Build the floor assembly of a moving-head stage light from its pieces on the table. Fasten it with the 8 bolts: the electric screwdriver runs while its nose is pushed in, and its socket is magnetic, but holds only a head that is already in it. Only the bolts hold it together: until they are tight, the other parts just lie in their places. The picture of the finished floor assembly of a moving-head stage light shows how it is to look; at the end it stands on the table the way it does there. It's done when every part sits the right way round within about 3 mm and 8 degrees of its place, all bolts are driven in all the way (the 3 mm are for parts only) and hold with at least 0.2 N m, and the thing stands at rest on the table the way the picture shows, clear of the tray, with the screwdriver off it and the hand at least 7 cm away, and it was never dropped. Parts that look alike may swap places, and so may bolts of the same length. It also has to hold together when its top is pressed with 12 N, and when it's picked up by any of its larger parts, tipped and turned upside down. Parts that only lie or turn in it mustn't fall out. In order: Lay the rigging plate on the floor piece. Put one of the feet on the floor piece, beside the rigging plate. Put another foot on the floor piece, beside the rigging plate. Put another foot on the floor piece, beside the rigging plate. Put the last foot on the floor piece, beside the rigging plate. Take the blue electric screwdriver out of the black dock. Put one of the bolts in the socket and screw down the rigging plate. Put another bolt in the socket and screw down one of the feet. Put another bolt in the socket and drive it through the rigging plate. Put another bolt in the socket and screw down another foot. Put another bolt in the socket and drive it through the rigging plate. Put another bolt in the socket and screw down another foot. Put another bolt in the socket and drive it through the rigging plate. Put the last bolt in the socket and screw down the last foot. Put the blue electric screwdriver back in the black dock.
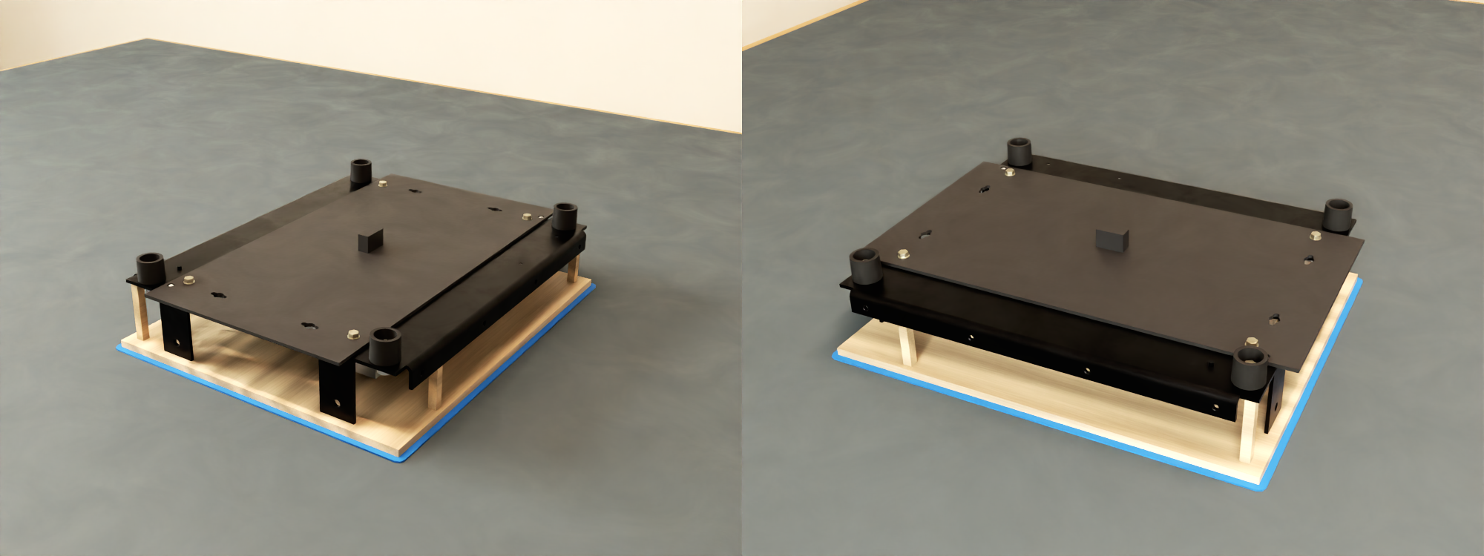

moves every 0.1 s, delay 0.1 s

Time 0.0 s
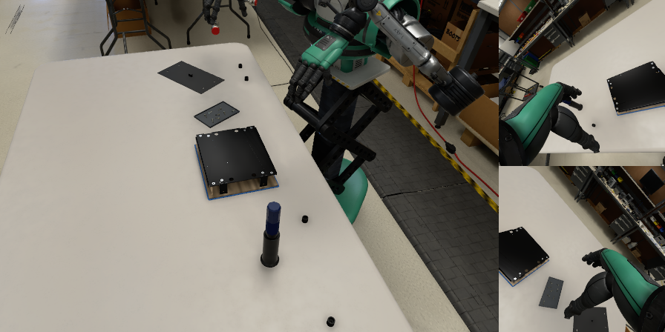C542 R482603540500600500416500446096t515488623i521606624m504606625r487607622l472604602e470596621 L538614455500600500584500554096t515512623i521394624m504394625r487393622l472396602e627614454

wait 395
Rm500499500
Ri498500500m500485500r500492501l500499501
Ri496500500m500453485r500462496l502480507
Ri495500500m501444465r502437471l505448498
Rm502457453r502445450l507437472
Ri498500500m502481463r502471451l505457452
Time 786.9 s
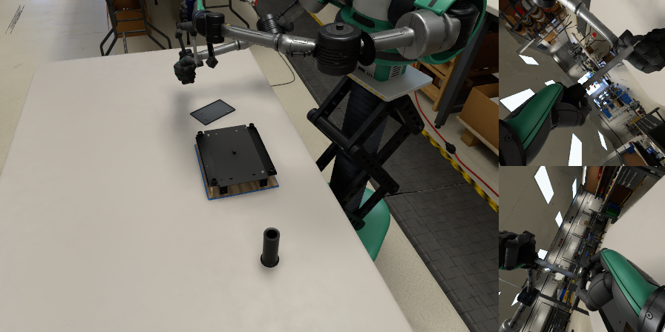C542 R457639526572467439436502423000t518539606i519552608m507545563r490542556l478542551e518635590 L442602532407506537463488408000t535436602i520462567m506463567r491467563l478468560e549586451

R500502499 Lr499490490
hold
R501501500
hold
hold
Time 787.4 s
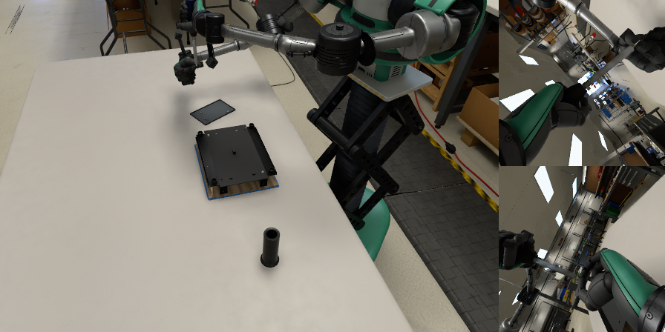C542 R457639525572467439436502423000t518539606i519552608m507545563r490542556l478542551e518635589 L441602532407506537463488408000t535436602i520462567m506463567r491467563l478468560e549586451

hold
hold
hold
hold
hold
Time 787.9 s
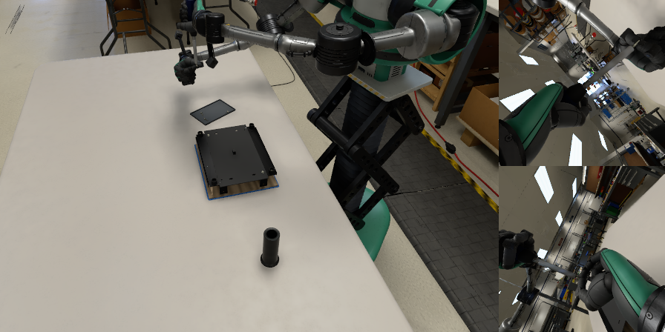C542 R457639525572467439436502423000t518539606i519552608m507545563r490542556l478542551e518635589 L441602532407506537463488408000t535436602i520462567m506463567r491467563l478468560e549586451

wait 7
Rt500505497
hold
hold
Lm499491492
Ri501495497
Ll500491487
hold
Lr498490490
hold
hold
Lm500491492
hold
hold
hold
Lr499490490
Li501493493
hold
hold
hold
hold
hold
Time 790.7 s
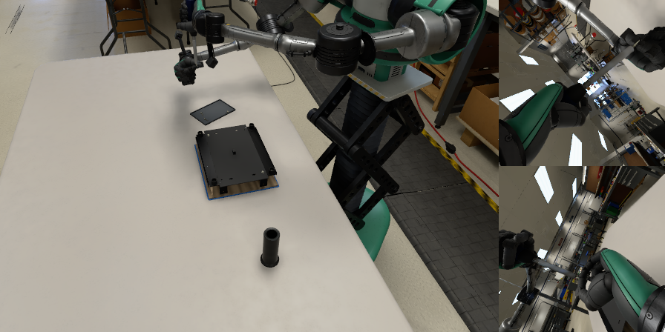C542 R457639525572467439436502423000t518539606i519552608m507545563r490542556l478542551e518635589 L441602532407506537463488408000t535436602i520462567m505463567r491467563l478468560e549586451

Li501493492
hold
hold
hold
hold
Lm500491491
hold
hold
Li500493492
hold
Lr499489491
hold
hold
hold
Li501493492m500491492
Lr499490490
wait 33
Lr498490490
Lm499491491
hold
hold
hold
hold
Lr499490490
hold
hold
Lm500491492
hold
hold
Ll501490487
hold
hold
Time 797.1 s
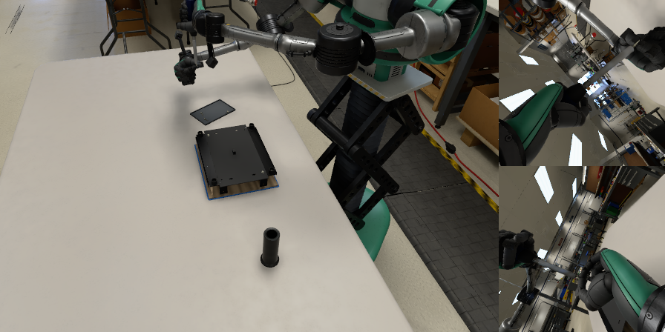C542 R457639525572467439436502423000t518539606i519552608m507545563r490542556l478542551e518635589 L441602532407506537463488408000t535436602i520462567m505463567r491467563l479468560e549586451

hold
Li501494491l500491487
hold
Lm500491491
Ll499491488
hold
Li501493492
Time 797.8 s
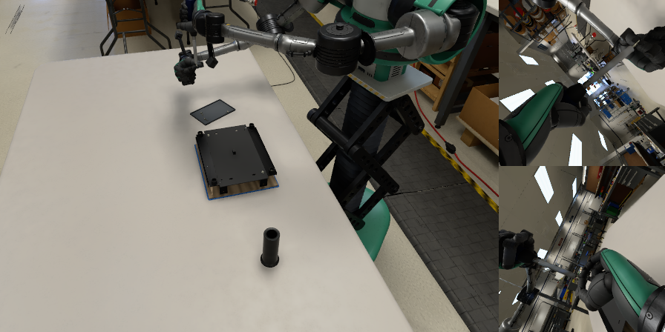C542 R457639525572467439436502423000t518539606i519552608m507545563r490542556l478542551e518635589 L441602532407506537463488408000t535436602i520462567m505463567r491467563l478468560e549586451

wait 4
Lm500491492
Ll500491487
hold
Li500493492r499489490
hold
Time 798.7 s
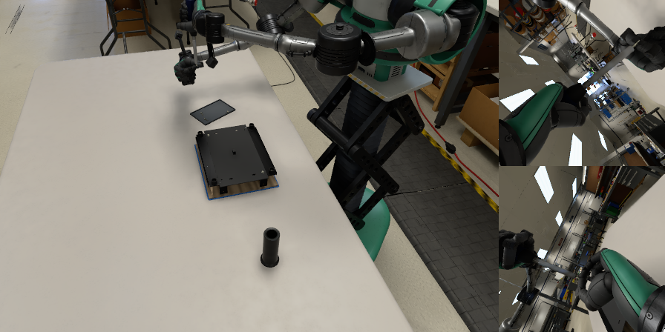C542 R457639525572467439436502423000t518539606i519552608m507545563r490542556l478542551e518635589 L441602532407506537463488408000t535436602i520462567m505463567r491467563l478468560e549586451

hold
hold
hold
hold
hold
Li501493492
hold
hold
hold
hold
hold
hold
hold
hold
hold
hold
Lr499490491
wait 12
Lm499491491
hold
hold
hold
hold
hold
Lr498490490
hold
hold
Lr499490490
Lm500491492
hold
hold
Ll499491486
hold
hold
hold
hold
Ll500491487
R500500500t500503498i501496498
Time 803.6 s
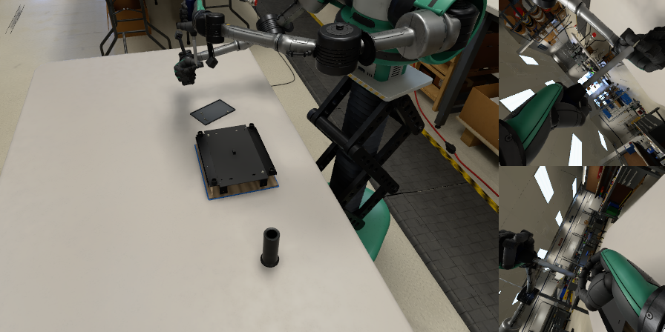C542 R457639525572467439436502423000t518539606i519552608m507545563r490542556l478542551e518635589 L441602532407506537463488408000t535436602i520462567m505463567r491467563l478469560e549586451

Rt500501499i500499499 Lm500491491
Rt500499500i500501500
Rt500499500i500502500
Rt500498500i500503500
Rt500497500i499503500
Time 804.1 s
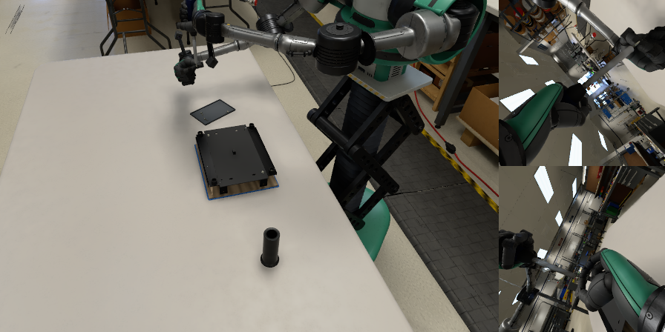C542 R457639525572467439436502423000t517538606i519553608m507545563r490542556l478542551e517635589 L441602532407506537463488408000t535436602i520462567m505463567r491467563l478468560e549586451

Rt500495500i499506500m500500502r500499501l500499501
Rt500497500m500499506r500497503l500499504
Rm500498507r500498506l500499503
Rm500499507l501499506
R500499500500500501500m500500506 L501499499m500491492
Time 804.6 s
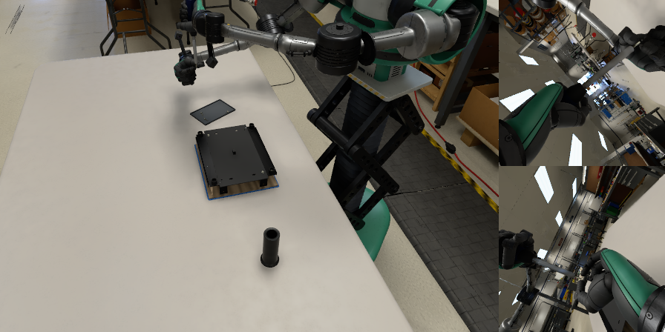C542 R457639525572467439436502423002t517534606i518559608m507543570r490540562l479540556e517635589 L441602532407506537463487408000t535436602i520462567m505463567r491467563l478468560e549586451

R497499499500500502500r500500502 L504500498
R493498498500500505500r500500502l500500502 L508503495500499500500
R488490496501501511500 L516512491500497499500
R483481494501502518500m499500501r500500502 L522521485500495499500l501491486
R479474493501503523500r500500502l500499501 L529528481500493500500
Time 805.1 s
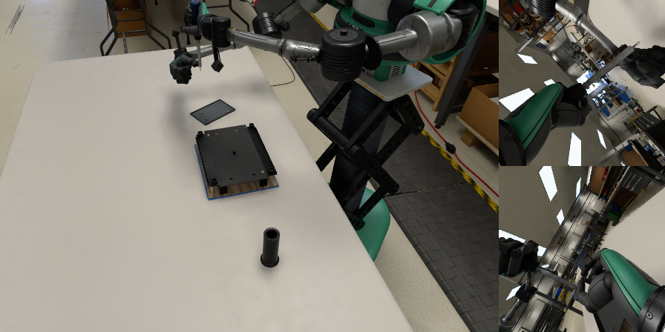C542 R451635524576482437435490424002t517534606i518560608m506543574r490540565l478540559e512631585 L449608527405506532468488406000t535436602i520462567m506463567r491467563l478468560e553589443

R477471492502503526500t500502500i500499500 L532532478500490500500
R476470492503504528500i500498499l501500500 L533533478500488499500
R477471493504504529500t501504499i501495498m500500497r500501498l501500497 L533534479499487499500r499489491l500491487
R479472494505503528500t501505498i501495497r500500497 L533534478499487500500
R481472494505503528500i501496498m500500497l501500497 L533535478500487500500
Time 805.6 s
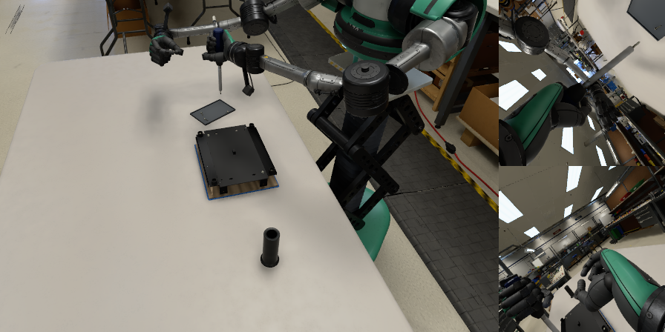C542 R439622520571523434443463426000t518539605i519555606m506543571r490540563l479539557e500616580 L465626515401506510489487401000t535436602i520462567m506463567r491467563l478468560e566601427

R482473494506503528500t499498501i499502501m500500502r500500502l500500502e487472498 L532535478500488500500
R483475494507503528500i499503502r500500502l500500502 L532536480500489499500
R483475495509503528500i499503502 L528533482500491499500
R485476494510503528500r500500501l500500501 L523530486500494500500
R485475493510503527500m500500501 L514522492500497500500i501493493
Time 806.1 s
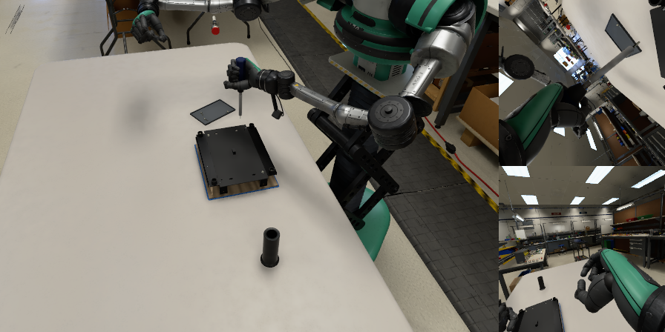C542 R430611517546563437463449422000t517536606i518558608m506543574r490540565l479539559e495604579 L480643505400506495505487401000t535436602i520462567m506463567r491467563l478468560e583619422

R485477493510503527500 L507516497500498500500
R486477493512503527500 L502509499r499490490
R486477493513504526500 Ll499491487
R486478493513504525500
R486479493514505525500
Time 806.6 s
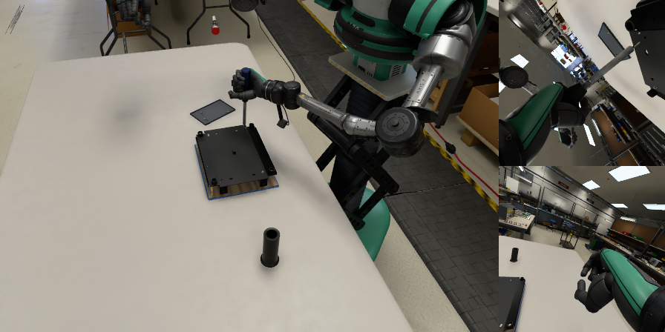C542 R421602514511586451480453414000t517536606i518558608m506543574r490540566l479539560e493597581 L480646504400505493506487401000t535436602i520462567m506463567r491467563l478468560e587623423

R485479492515505524500
R484480492516505524500
R483484492517506523500e497485500
R484492494518507522500
R493508499519507520500
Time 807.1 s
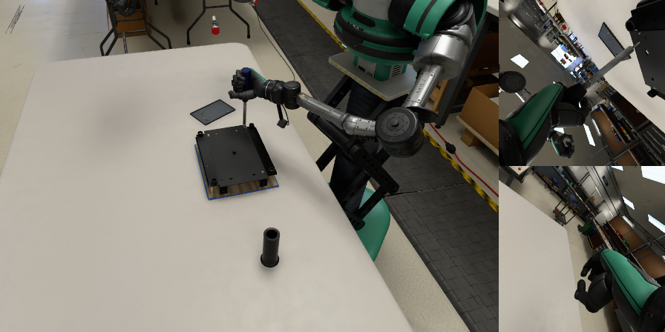C542 R411594511469593479486474405000t517536606i518558608m506543574r490540566l479539560e492590581 L481646504400506493506487401000t535436602i520462567m506463567r491467563l478469560e586623423

R504523503520507519500 L500498500500500499500i500493492
R512532506521507518500 L500499500
R516534507522507516500
R519535506523507512500
R521537505524507508500
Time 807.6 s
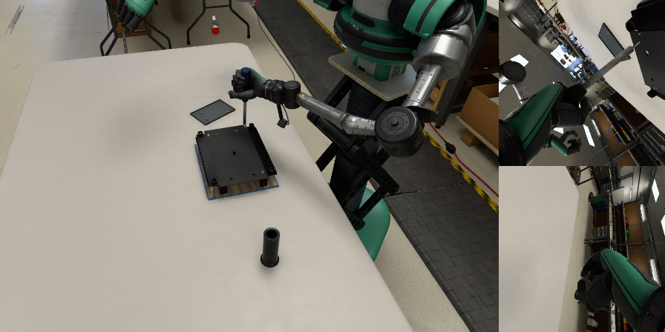C542 R416610516441578522476510403000t517536606i518558608m506543574r490540566l479539560e495596591 L480646504400506493506487401000t535436602i520462567m506463567r491467562l478469560e586623423

R522537506525505503500 Li501493492
R522538508525503498500
R523537509523500493500 Ll500490488
R524537509522497489500
R524535508520494485500
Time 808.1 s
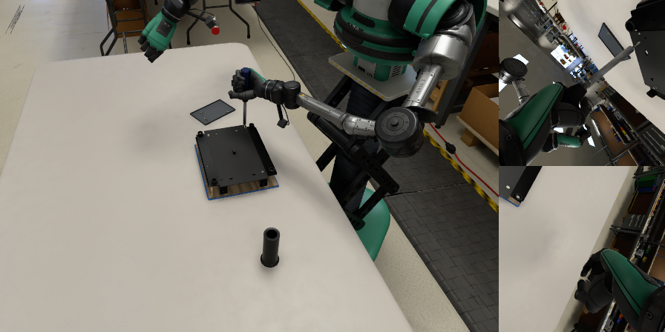C542 R427627521446567551477546414000t517536606i518558608m506543574r490540566l479539560e495599588 L480646504400506493506487401000t535436602i520462567m506463567r491467563l478468560e586623423

R524532508518491482500
R523529508516489480500
R521528508514487479500 Ll500491487
R520527508513485479500e499501492 Lr498490491
R520526508511484479500
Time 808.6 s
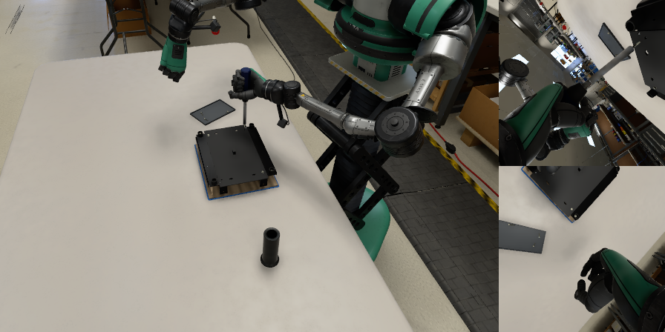C542 R440645526457567560519572433000t517536606i518558608m506543574r490540566l479539560e494601583 L480646504400506493506487401000t535436602i520462567m506463567r491467563l478468560e586623423

R520524508509483480500
R520524507507482479500
R519523507506481480500
R519523508505480480500
R519523509504479480500
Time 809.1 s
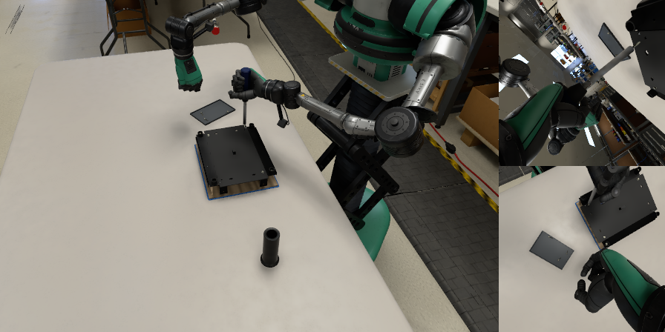C542 R449656529462574556560566454000t517536606i518558608m506543574r490540566l479539560e495604580 L480646504400506493506487401000t535436602i520462567m506463567r490467563l478468560e586623423

R519523509503479480500
R519523509502479481500 Lr499490491
R519524509500479481500
R519523509499479482500 Lm499491492
R519524509498479482500 Ll499491487
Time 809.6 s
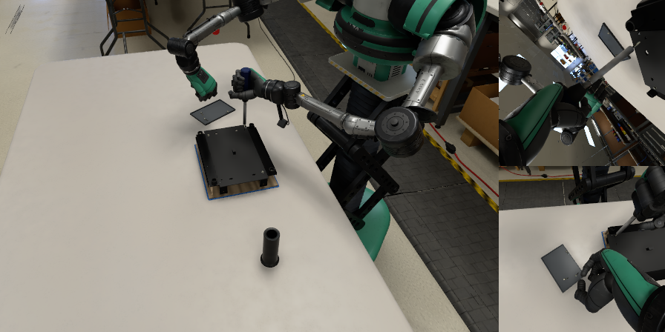C542 R459669534470584545590540485000t517536606i518558608m506543574r490540566l479539560e497609579 L480646504400506493506487401000t535436602i520462567m505463567r491467563l478468560e586623423

R519525509496479482500
R520527509495479482500
R520528510495480482500
R519530511494480483500
R517530510493482484500
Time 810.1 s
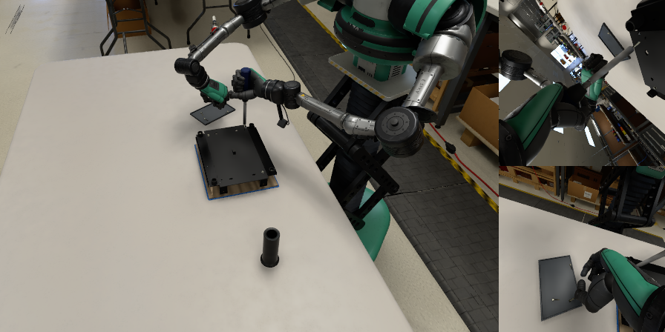C542 R470685538487596527597507522000t517536606i518558608m506543574r490540566l479539560e499615579 L480646504400506493506487401000t535436602i520462567m505463567r491467563l478468560e586623423

R515528508494486487500 Lm500491492r499490490
R510523505496491492500 Ll500491487
R505517502498495496500
R502509500
hold
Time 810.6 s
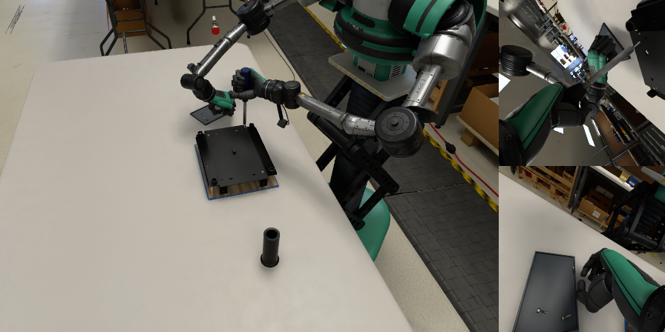C542 R474695540495598521594497533000t517536606i518558608m506543574r490540566l479539560e501619578 L480646504400506493506487401000t535436602i520462567m505463567r491467563l478468560e586623423

R500500500500500500500
hold
hold
hold
hold
Lm500491491
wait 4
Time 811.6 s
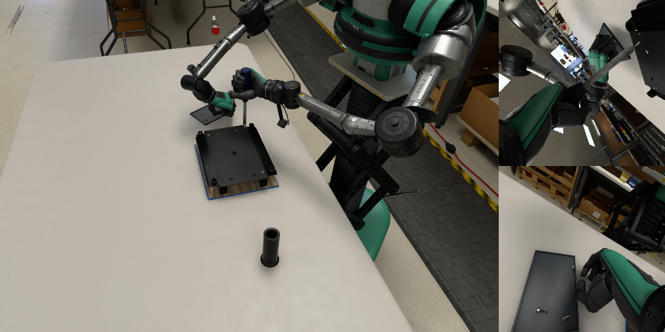C542 R474695540495598521594497533000t517536606i518558608m506543574r490540566l479539560e501619577 L480646504400506493506487401000t535436602i520462567m505463567r491467563l478468560e586623423

hold
hold
hold
hold
hold
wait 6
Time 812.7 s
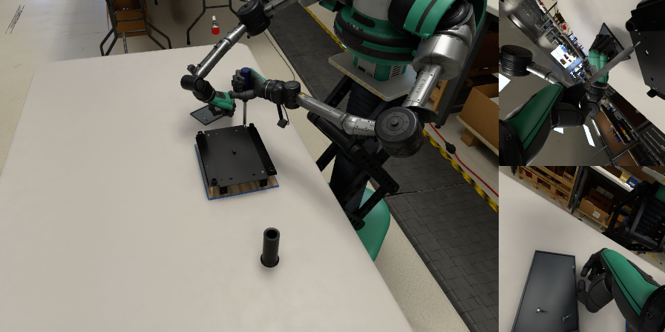C542 R474695540495598521594497533000t517536606i518558608m506543574r490540566l479539560e501619577 L480646504400506493506487401000t535436602i520462567m506463567r491467563l478468560e586623423

hold
Lm500491492
hold
Li501493492
hold
hold
Ll500491487
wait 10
Lr499489491
hold
hold
hold
hold
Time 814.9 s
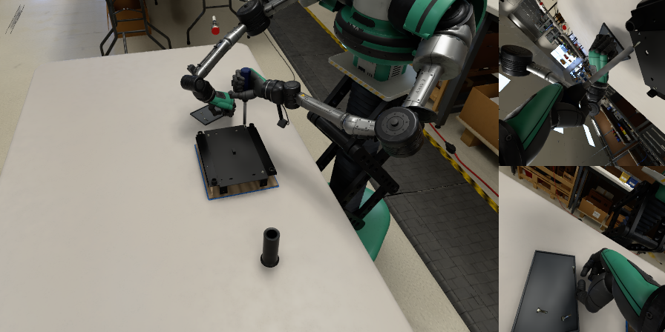C542 R474695540495598521594497533000t517536606i518558608m506543574r490540566l479539560e501619577 L480646504400506493506487401000t535436602i520462567m506463567r491467563l478468560e586623423

hold
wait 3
Lr499490490
hold
hold
hold
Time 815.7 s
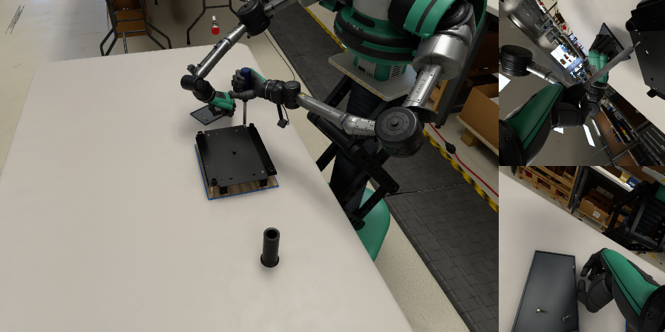C542 R474695540495598521594497533000t517536606i518558608m506543574r490540566l479539560e501619577 L480646504400506493506487401000t535436602i520462567m506463567r491467563l478468560e586623423

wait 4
L501500499
L501501498
L501502499
L501503500
L501503500
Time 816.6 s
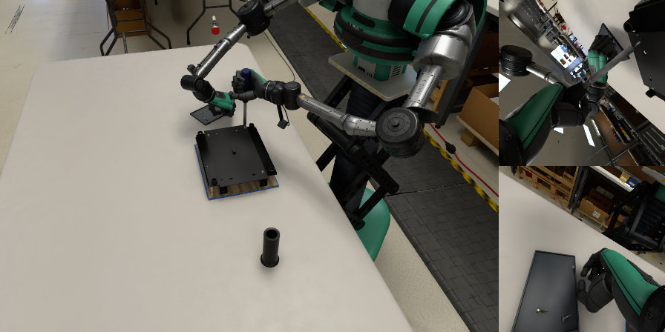C542 R474695540495598521594497533000t517536606i518558608m506543574r490540566l479539560e501619577 L481647504400506493506487401000t535436602i520462567m506463567r491467563l478468560e587623423

hold
L500501500
L499501501
L499502501
L499501501
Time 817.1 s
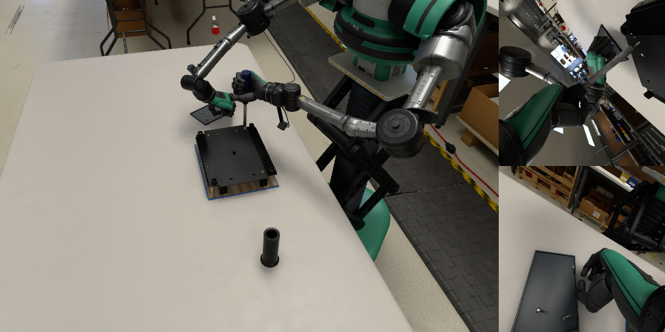C542 R474695540495598521594497533000t517536606i518558608m506543574r490540566l479539560e501619577 L480648504400506493506487401000t535436602i520462567m506463567r491467563l478468560e587624424

hold
L499499500
L499500499
L500500497r498490490
L502500498i501494491
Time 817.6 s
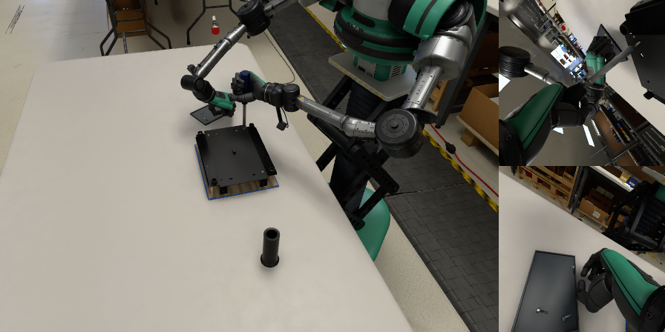C542 R474695540495598521594497533000t517536606i518558608m506543574r490540566l479539560e501619577 L480648504400506494506487401000t535436602i520462567m506463567r491467563l478468560e587624424

L504500499
L503500502
L500500503
L498500503
L497500500
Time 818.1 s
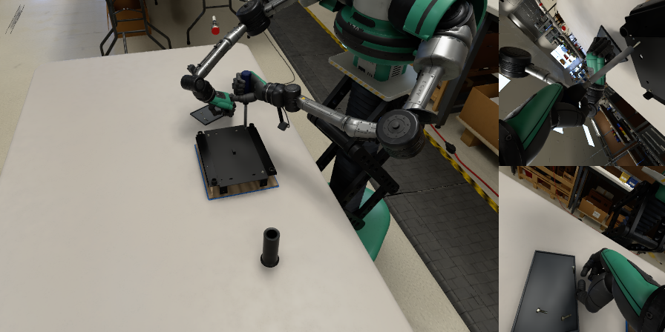C542 R474695540495598521594497533000t517536606i518558608m506543574r490540566l479539560e501619577 L481648504400506493506487401000t535436602i520462567m506463567r490467562l478468560e587624424

L498501498i500493492
L500501498
Lr499490491
hold
hold
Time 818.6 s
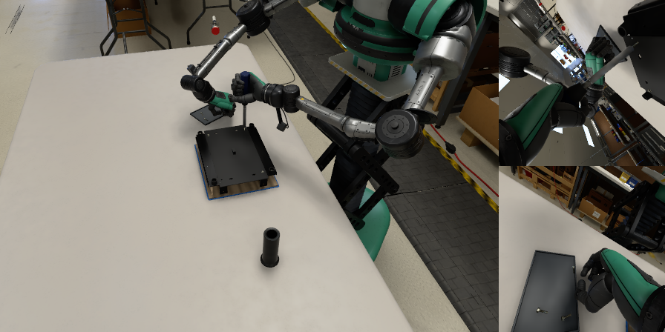C542 R474695540495598521594497533000t517536606i518558608m506543574r490540566l479539560e501619577 L480649504400506493506488401000t535436602i520462567m506463567r490467563l478468560e587625424

hold
hold
Li501493492
hold
hold
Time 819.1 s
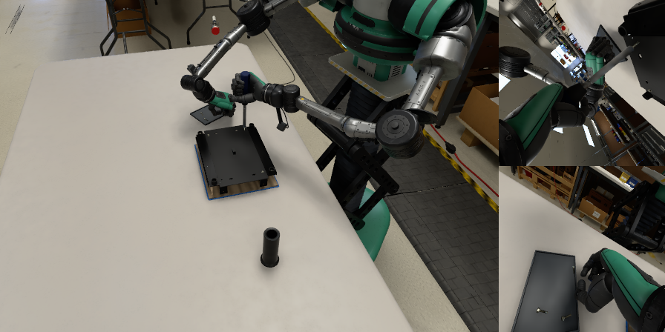C542 R474695540495598521594497533000t517536606i518558608m506543574r490540566l479539560e501619577 L480649504400506493506488401000t535436602i520462567m506463567r491467563l478468560e587625424

Ll500491486
hold
hold
L500501500
L500505500
L500509500r499490491
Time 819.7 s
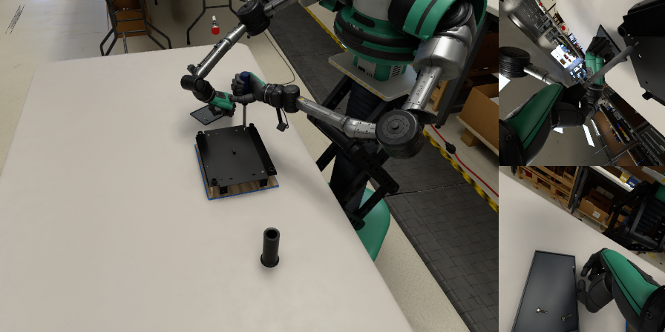C542 R474695540495598521594497533000t517536606i518558608m506543574r490540566l479539560e501619577 L480650504400506493506488401000t535436602i520462567m506463567r491467563l478468560e588626425

L500510500
L501511500l500491487
L500510500
hold
hold
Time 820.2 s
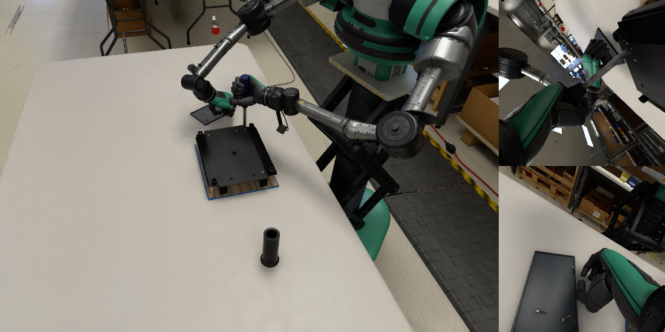C542 R475695540495598521594497533000t517536606i518558608m506543574r490540566l479539560e501619577 L480652504401508493506488401000t535436602i520462567m505463567r491467563l478468560e588626425

L501507500
L501506500
L502505500
hold
hold
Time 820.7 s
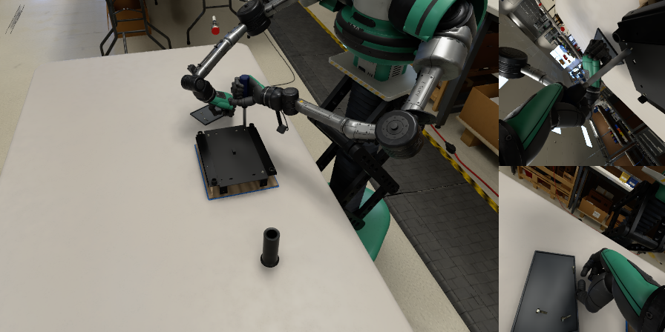C542 R474695540495598521594497533000t517536606i518558608m506543574r490540566l479539560e501619577 L480652504401508493506488401000t535436602i520462567m505463567r491467563l478468560e588626425

L501505500
hold
L501506500
hold
L501506500
